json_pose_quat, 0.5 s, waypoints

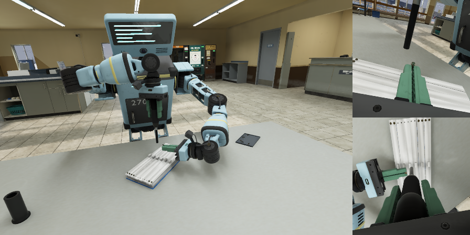R 479 -5 255, 3 -2 -100, -59 -81 0, 34. L 486 28 94, -63 -77 -10, -78 63 -1, 2. Base. Camera 1173 -84 474, -92 23 -32, 25 97 -4
{"right": {"position": [0.479, -0.005, 0.255], "rotation": [0.005, 0.951, -0.308, 0.015], "gripper": 0.034}, "left": {"position": [0.486, 0.028, 0.094], "rotation": [0.605, 0.317, -0.669, 0.291], "gripper": 0.002}, "base": [0.000, 0.000, 0.000]}

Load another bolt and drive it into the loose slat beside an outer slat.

{"right": {"position": [0.462, 0.005, 0.254], "rotation": [0.004, 0.951, -0.308, 0.014], "gripper": 0.000}, "left": {"position": [0.473, 0.008, 0.094], "rotation": [0.610, 0.313, -0.668, 0.291], "gripper": 0.000}}
